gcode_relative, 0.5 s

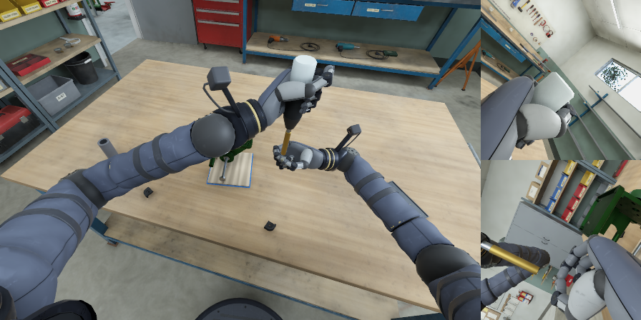R 469 -46 228, -77 60 21, 62 79 0, 0, tips 18 39 106, 19 52 108, 6 45 63, -10 43 56, -22 42 51. L 464 -112 442, -7 -99 9, -98 6 -18, 0, tips 36 -65 102, 19 -35 73, 5 -33 73, -9 -28 70, -21 -28 68. Base. Head 7 50. Camera 127 10 637, 64 8 -77, 12 -99 0

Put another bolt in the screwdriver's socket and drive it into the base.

T1 G91 G1 X-2.0 Y0.9 Z4.0 A0.0 B0.0 C0.0 S0.3
T2 M100 (thumb) -1.1 -0.1 -0.2
T2 M100 (index) 1.8 0.0 0.0
T2 M100 (middle) -0.1 -0.1 -0.9
T2 M100 (ring) -1.2 -0.9 0.6
